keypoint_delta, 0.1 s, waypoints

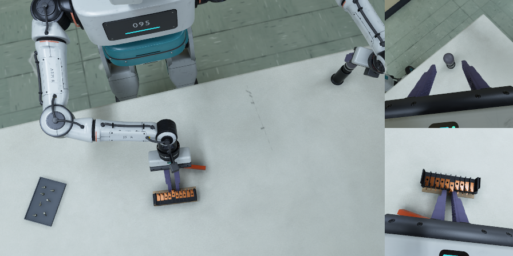R -55 1255 160, 5 86 -50, -99 0 -12, 14. L 544 1063 534, 14 89 43, 95 0 -31, 70. Base. Camera 1278, 1 96 28, 100 -1 0

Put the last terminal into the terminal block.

R500501501497499499506499499 L501500500499502499499501500 B500500500
